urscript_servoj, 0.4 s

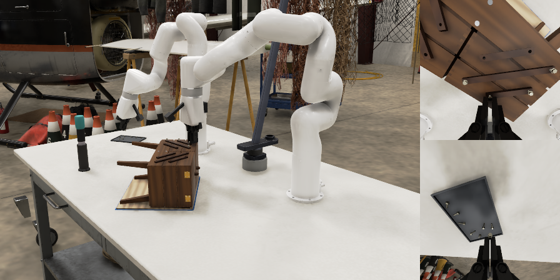R joints -26 -4 -40 157 -8 8 15, 239 -694 82, 15 -28 -95, 95 29 7, 2. L joints 80 -10 -24 134 -5 54 -122, 290 -6 183, 0 -1 -100, -3 -100 1, 6. Camera 1191 1366 635, -56 -78 -27, -81 58 -2
servoj([-0.4515, -0.0748, -0.6973, 2.7342, -0.1366, 0.1448, 0.2598]) # right
rq_move(250) # right
servoj([1.3958, -0.1693, -0.4132, 2.3446, -0.0827, 0.9511, -2.1339]) # left
rq_move(238) # left

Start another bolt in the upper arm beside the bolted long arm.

servoj([-0.4521, -0.0750, -0.6971, 2.7352, -0.1381, 0.1429, 0.2604]) # right
rq_move(255) # right
servoj([1.4163, -0.1874, -0.4439, 2.3634, -0.0975, 0.9480, -2.5924]) # left
rq_move(254) # left
